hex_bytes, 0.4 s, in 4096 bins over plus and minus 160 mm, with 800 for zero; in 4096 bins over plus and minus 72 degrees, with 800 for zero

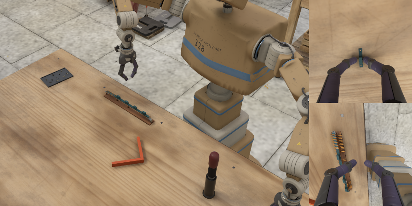R -137 1067 1377, 0 100 2, 76 -1 65, 18, tips 0 -18 146, 0 17 147. L 426 1161 657, 0 100 0, 68 0 -73, 14, tips 0 15 146, 0 -16 146. Base. Camera 1178, -1 67 74, 100 1 0

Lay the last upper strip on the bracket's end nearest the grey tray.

800800800800800800DA1800800800800800800800800800800800800FFF8007B0800800847801800800800
